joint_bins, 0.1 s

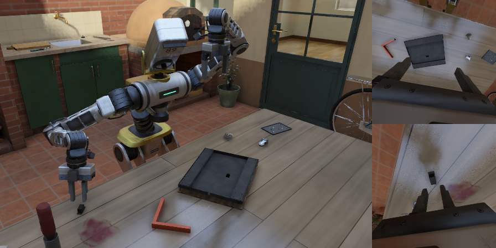R joints -52 47 65 128 -118 98 41, 216 -522 62, 18 -18 -97, 72 70 0, 31. L joints 134 16 -82 78 -49 115 -105, 339 42 431, 0 0 -100, 0 100 0, 110. Torso joints 307. Base. Camera 1073 -831 748, -65 63 -43, 70 72 1

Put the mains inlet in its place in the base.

127 126 124 128 125 124 127 71 128 128 128 128 128 128 128 255 128 128 128 128
